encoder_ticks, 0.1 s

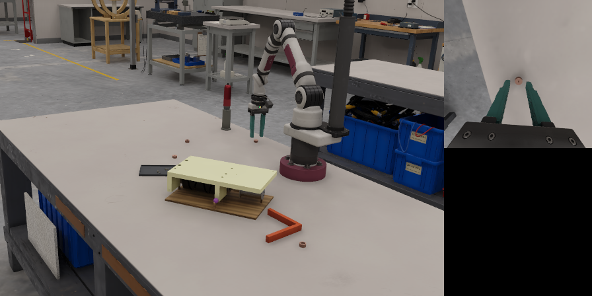R joints 103 40 109 -9 36 -10, -85 -378 35, 0 -1 -100, 98 -22 0, 34. Camera 1306 1280 699, -56 -77 -32, -81 58 4
3220,2501,3285,1948,2453,1935,34

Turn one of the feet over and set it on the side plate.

3220,2496,3330,1981,2358,1953,34
